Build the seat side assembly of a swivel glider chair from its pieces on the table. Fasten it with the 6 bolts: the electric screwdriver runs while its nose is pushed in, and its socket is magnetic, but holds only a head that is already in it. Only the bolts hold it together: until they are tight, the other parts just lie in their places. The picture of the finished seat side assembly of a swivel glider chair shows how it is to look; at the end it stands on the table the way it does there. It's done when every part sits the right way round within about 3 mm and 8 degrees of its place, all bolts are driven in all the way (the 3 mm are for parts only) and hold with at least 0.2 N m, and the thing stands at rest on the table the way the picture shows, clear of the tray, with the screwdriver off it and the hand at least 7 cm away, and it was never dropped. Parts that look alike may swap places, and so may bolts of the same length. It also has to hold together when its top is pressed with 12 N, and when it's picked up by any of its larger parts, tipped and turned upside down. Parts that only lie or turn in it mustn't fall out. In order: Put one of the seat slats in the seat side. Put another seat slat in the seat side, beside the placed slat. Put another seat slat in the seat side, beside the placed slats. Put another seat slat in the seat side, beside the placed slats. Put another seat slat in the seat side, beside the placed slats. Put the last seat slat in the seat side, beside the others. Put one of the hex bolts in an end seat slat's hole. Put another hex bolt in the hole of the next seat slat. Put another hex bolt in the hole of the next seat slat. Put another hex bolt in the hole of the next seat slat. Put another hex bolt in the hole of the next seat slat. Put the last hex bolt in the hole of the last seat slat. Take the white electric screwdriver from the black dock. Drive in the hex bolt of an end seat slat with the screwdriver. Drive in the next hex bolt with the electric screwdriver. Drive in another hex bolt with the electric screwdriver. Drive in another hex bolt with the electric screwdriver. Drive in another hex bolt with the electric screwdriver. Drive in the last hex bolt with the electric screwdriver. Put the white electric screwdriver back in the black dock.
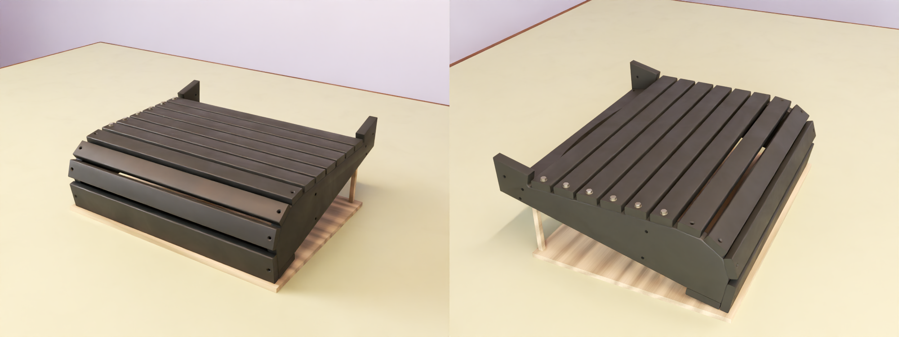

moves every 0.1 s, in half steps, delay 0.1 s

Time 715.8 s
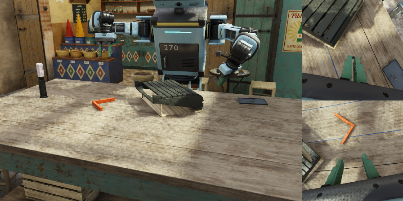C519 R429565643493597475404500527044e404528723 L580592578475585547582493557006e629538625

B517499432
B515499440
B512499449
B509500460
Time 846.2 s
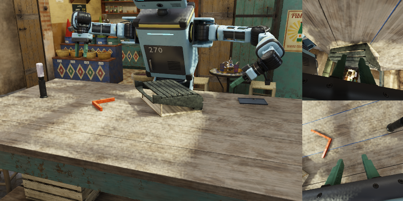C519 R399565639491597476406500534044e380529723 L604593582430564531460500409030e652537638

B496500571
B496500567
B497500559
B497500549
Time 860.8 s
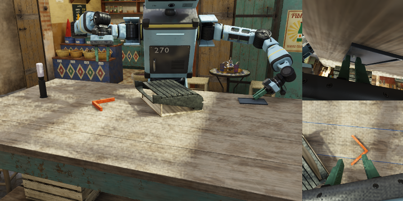C519 R435565603499597474400500501044e389529676 L645622619424564506492500400013e670545678

L498498495
L499500493
L498500495
L498502495
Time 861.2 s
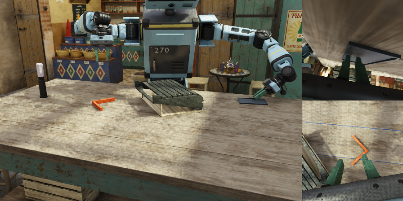C519 R435565603499597474400500501044e389529676 L645622618424564506492500400013e670545678

L498500495
hold
L499500497
L501496498
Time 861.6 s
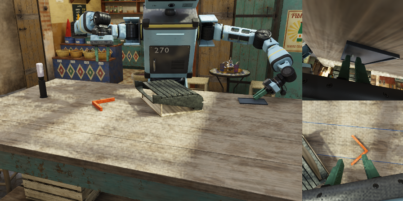C519 R435565603499597474400500501044e389529676 L645622617424564506492500400013e669546677

L502488501500500500517
L505482498
L508482493
L508484493
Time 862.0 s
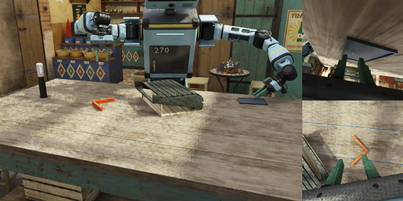C519 R435565603499597474400500501044e389529676 L645619617424564506492500400030e670545678

L506488496
L505492498
hold
hold
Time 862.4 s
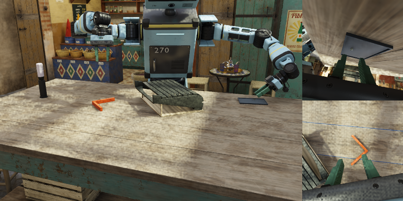C519 R435565603499597474400500501044e389529676 L647617616424564506492500400030e670544677

hold
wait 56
L499498502
L499496502
L500496500500502500500
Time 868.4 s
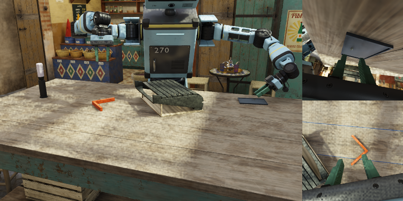C519 R435565603499597474400500501044e389529676 L646617616424564506492500400030e670544678

L499498502500504500500
L497498501500506500500
L497498501
L499500502500504500500
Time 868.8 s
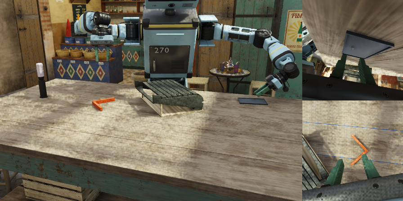C519 R435565603499597474400500501044e389529676 L646616616424564509489500401030e669544677

L498500504500504500500
L498502504500504500500
L499504502
hold
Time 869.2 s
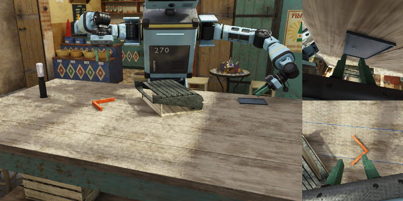C519 R435565603499597474400500501044e389529676 L646616617424564511486500401030e669544677

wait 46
L500500500500500500483
L497504501
L496508503
L495510502
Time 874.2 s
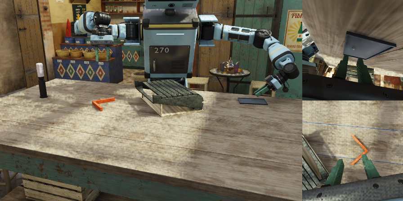C519 R435565603499597474400500501044e389529676 L646617617424564511486500401014e669545676

L495510502
L495510504
L495510504500498500500
L496512503
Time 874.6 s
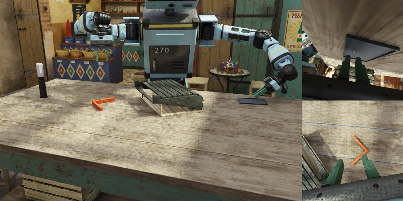C519 R435565603499597474400500501044e389529676 L645619618424564511486500401013e669545676

L499512502
L500512500
L500512500
L500508500
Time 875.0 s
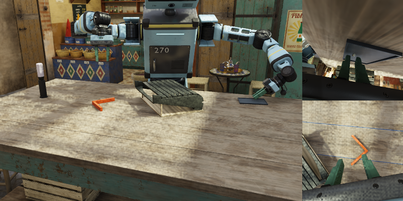C519 R435565603499597474400500501044e389529676 L644622618424564510487500401013e669546676

L500504500
hold
L500504500
L500504500
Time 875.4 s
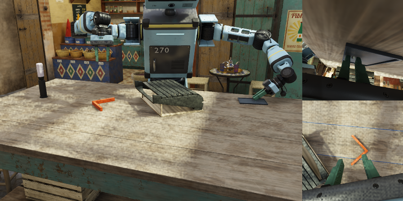C519 R435565603499597474400500501044e389529676 L644623618424564510487500401013e669547676

L500500500
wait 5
L500500500500500500487
hold
hold
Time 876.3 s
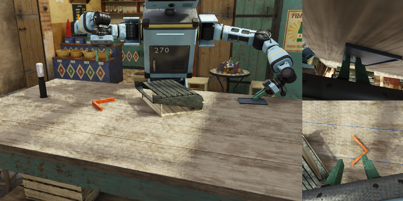C519 R435565603499597474400500501044e389529676 L644623618424564510487500401007e669547676

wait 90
L500498500
L500494500
L498488499
L499480497498502499500
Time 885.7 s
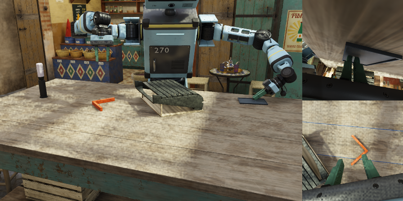C519 R435565603499597474400500501044e389529676 L644622618424564510487500401006e669547676

L499474497496506500500
L497472496491508500500
L496474495488512501500
L495478493485516499500
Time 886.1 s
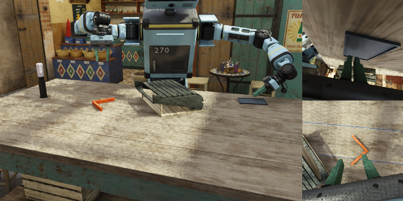C519 R435565603499597474400500501044e389529676 L644617617424565510483496401006e670545678

L491482491482520500500
L489486490478522500500
L488490487475524501500
L491492486476526499500
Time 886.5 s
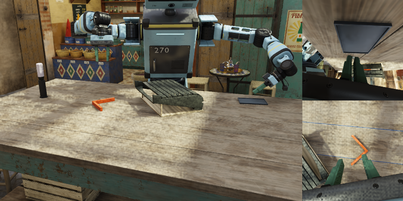C519 R435565603499597474400500501044e389529676 L642613616426566512470483406006e670543678

L490492488478526500500
L488492487478526500500
L489492490477526502500
L490494488477526502500
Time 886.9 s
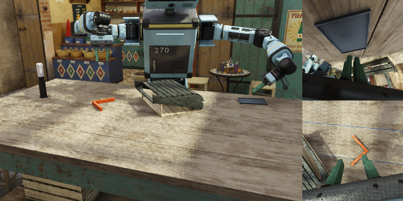C519 R435565603499597474400500501044e389529676 L640611613429569514452467419006e669543676

L490494488479526501500
L488492487479528501500
L488490487477528502500e494492486
L490492488479526502500
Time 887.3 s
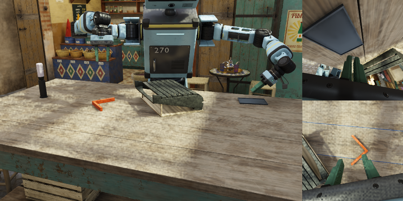C519 R435565603499597474400500501044e389529676 L637610610432571517437454437006e668544673

L491492486479526502500
L490494488479526501500
L488490487479528501500
L488490489479528502500
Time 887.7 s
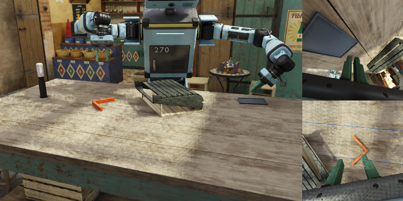C519 R435565603499597474400500501044e389529676 L635608608434573519427445460006e666543670

L490492488480528503500
L490492488480528503500
L488492487480528503500
L488492489480528503500
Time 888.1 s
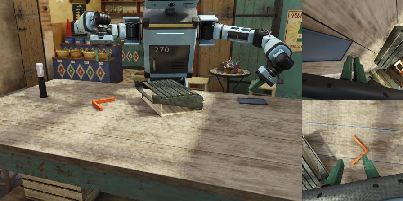C519 R435565603499597474400500501044e389529676 L633606605437575521423438486006e665543667

L489492490480528503500
L492492489480528503500
L491492486482528504500
L488492487482528504500e491492482
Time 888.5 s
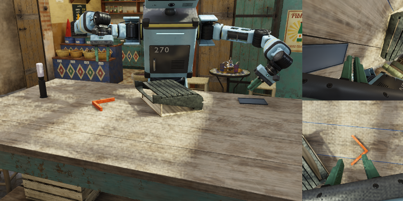C519 R435565603499597474400500501044e389529676 L631604603440576523424436512006e663543665

L490492488483528503500
L490490488482528504500
L489492490482530504500
L489494490482530504500
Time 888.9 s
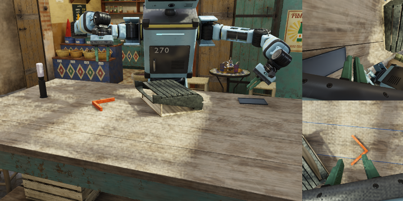C519 R435565603499597474400500501044e389529676 L628602600442578525432437537006e661542661

L488492487482530504500
L490492488484530505500
L491492486484530505500
L490492488484528505500
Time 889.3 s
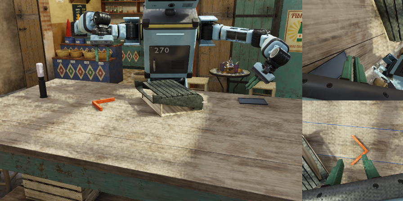C519 R435565603499597474400500501044e389529676 L626600597446579528445441560006e659542658

L490492488484528505500
L488492487484530505500
L488492487484530505500
L490492488486530506500e488492485
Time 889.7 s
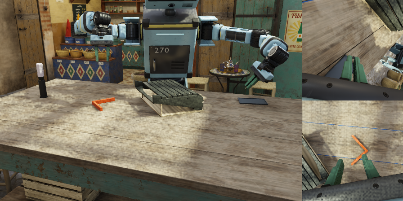C519 R435565603499597474400500501044e389529676 L624599595449581530463448577006e656542654

L489492490485530508500
L489492490485530508500
L488490487486530506500
L488492487486532506500
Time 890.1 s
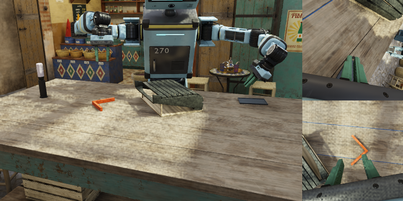C519 R435565603499597474400500501044e389530676 L622597592452582532485457589006e654542651

L490490488486532506500
L489492490487530507500
L490490488486530509500
L490492488486532509500
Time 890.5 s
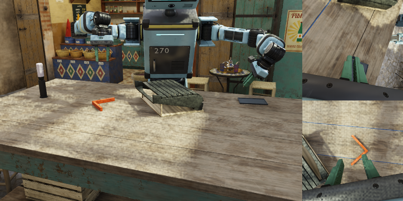C519 R435565603499597474400500501044e389530676 L619595590455583534509466594006e650542647

L490492488487532507500
L488492487489532508500e478492482
L490492488488530510500
L490492488488530510500
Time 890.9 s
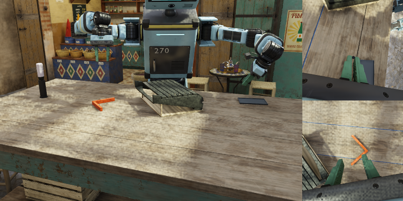C519 R435565603499597474400500501044e389530676 L617593587459583537534477591006e646541643

L490492488489530508500
L490494488490528506500
L491494491490522506500
L495494493493518505500
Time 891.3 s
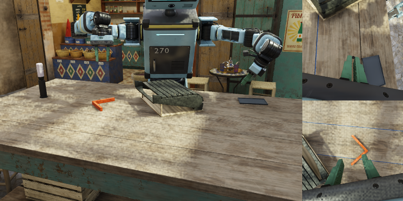C519 R435565603499597474400500501044e389530676 L615591584462584539555487582006e642541639

L496496495495514504500
L496498495496508503500
L499500497499504502500
hold
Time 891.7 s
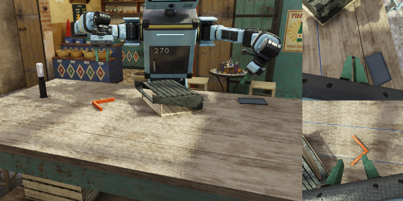C519 R435565603499597474400500501044e389530676 L614590583463584539564492576006e640540638

hold
hold
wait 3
B500498493
B501495481
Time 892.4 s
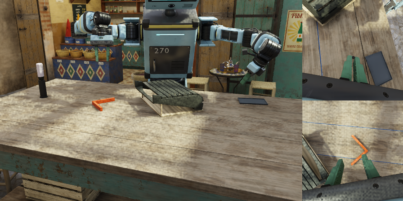C519 R435565603499597474400500501044e389530676 L614590583463584540565492576006e639540638

B502492466
B502489454
B502486443
B502484435
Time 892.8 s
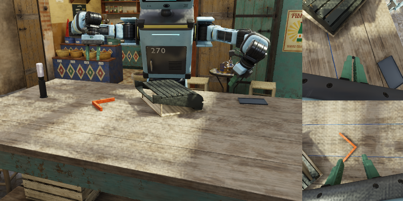C519 R418565614496597474401499513044e382530689 L593590573468584544573492568006e627540627

B502483429
B502483429
B502484431
L502500501 B502485434
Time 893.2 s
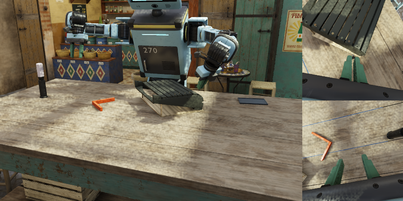C519 R389565640491596475406500534044e370530720 L551590563478584550586492550006e597540608

B502486443
B502488453
B502492465
B501495479
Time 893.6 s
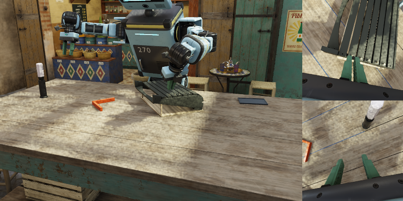C519 R371565664487596477413500549044e366530748 L518590561487584553593492535006e569540597

hold
hold
hold
hold
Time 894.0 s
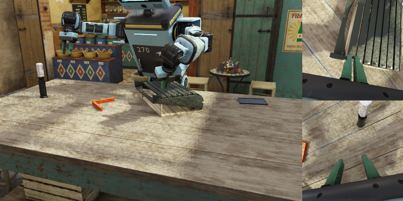C519 R369565667486596478414500551044e365530753 L514590561488584553594492534006e564540596

hold
hold
hold
hold
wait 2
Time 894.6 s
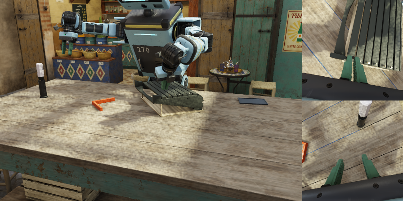C519 R369565667486597478414500551044e365530753 L514590561488584553594492533006e564540596

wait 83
L502502501501500498500
L502504501
L501508498501500498500
L501510498501500498500
L500510500500500496500
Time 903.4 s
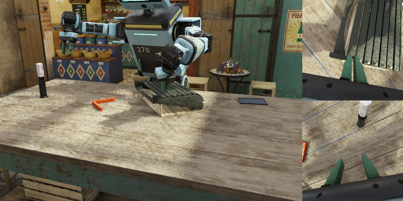C519 R369565667486597478414500551044e365530753 L515591561489584553594491533006e563541596

L500508500
L501508498
hold
L500502500
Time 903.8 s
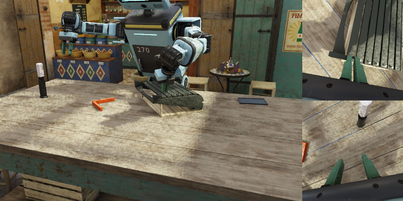C519 R369565667486597478414500551044e365530753 L515593560490584553594489533006e562542596

hold
hold
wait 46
L500504500
L500510500500498500500
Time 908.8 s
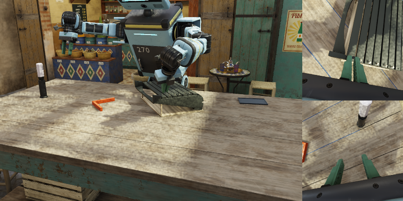C519 R369565667486597478414500551044e365530753 L515593560490584553594489533006e562542596

L500516500499498502500
L502516501
L502514501
L500510500
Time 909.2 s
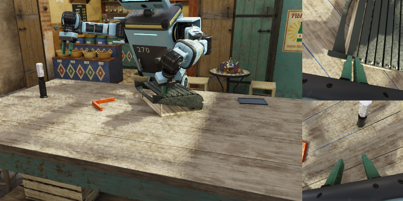C519 R369565667486597478414500551044e365530753 L515597561489584553593490534006e563543596

L498506499
L498504499
L500504500
L500504500
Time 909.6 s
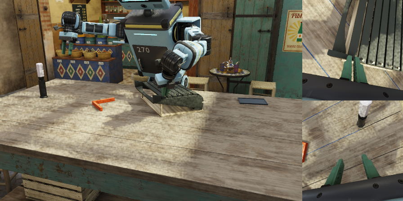C519 R369565667486597478414500551044e365530753 L515598560489584553593490534006e562544596

hold
L499502502
hold
L500502500
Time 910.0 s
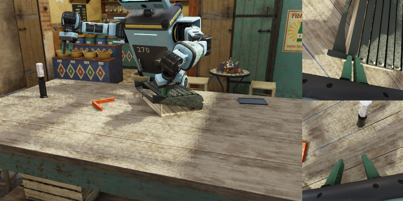C519 R369565667486597478414500551044e365530753 L515598561489584553593490534006e562544596

hold
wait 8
L500502500
hold
L502504501
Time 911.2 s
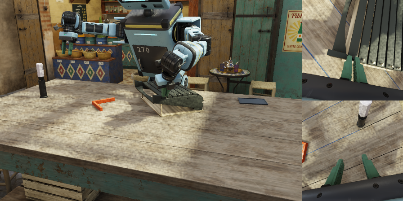C519 R369565667486597478414500551044e365530753 L515599561489584553593490534006e562544596

L502504501
L502502501500500500514
L500500500500500500503
hold
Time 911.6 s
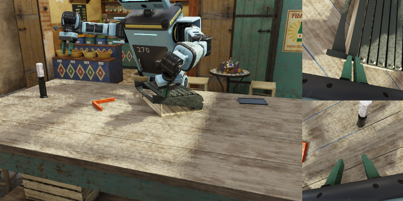C519 R369565667486597478414500551044e365530753 L515599561489584553593490534006e562545596

hold
L499496497
L501492494
L502486492
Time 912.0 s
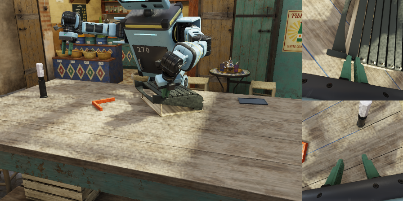C519 R369565667486597478414500551044e365530753 L515599560489584553593490534008e562545596

L503480490
L502478487500500500518
L503480486
L503484490
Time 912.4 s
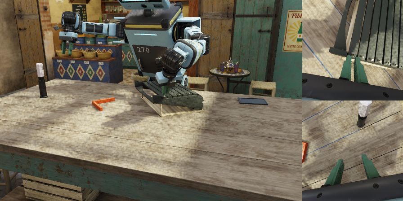C519 R369565667486597478414500551044e365530753 L515596559489584553593490534008e560543596

L501490494
L500496496
hold
L500500500
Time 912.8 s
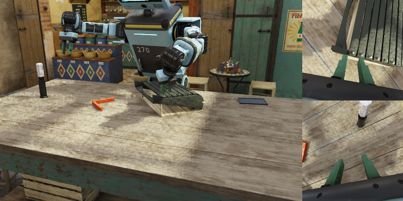C519 R369565667486597478414500551044e365530753 L516593556489584553593490534026e557542595

hold
hold
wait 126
R496500498 L501498503500498500500
R490502493501502498518 L502494505499496497500
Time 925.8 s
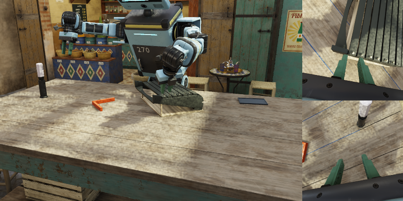C519 R369565667486597478414500551044e365530753 L516593556489584553593490534026e557542595

R480502486505506496500 L507486508498492495500
R469504477505510494500 L513476514496488494500
R456504466508514493500 L518468523496482491500e564476506
R443504457509516491500 L519462530495478488500
